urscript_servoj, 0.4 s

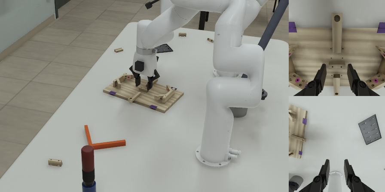R joints -8 -32 9 146 5 66 -7, 370 -323 227, 0 0 -100, 6 -100 0, 35. L joints 79 23 -34 122 21 39 -75, 403 -26 55, 0 -1 -100, -96 28 0, 50. Camera 65 1464 896, 19 -84 -51, -97 -24 4
servoj([-0.1471, -0.5586, 0.1484, 2.5500, 0.0866, 1.1483, -0.1174]) # right
rq_move(155) # right
servoj([1.3765, 0.4095, -0.5862, 2.1347, 0.3627, 0.6893, -1.3073]) # left
rq_move(110) # left

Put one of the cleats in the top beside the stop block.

servoj([-0.1451, -0.2257, 0.0816, 2.3558, 0.0232, 1.0112, -0.3915]) # right
servoj([1.4447, 0.2958, -0.6683, 2.1038, 0.2574, 0.8193, -1.2342]) # left
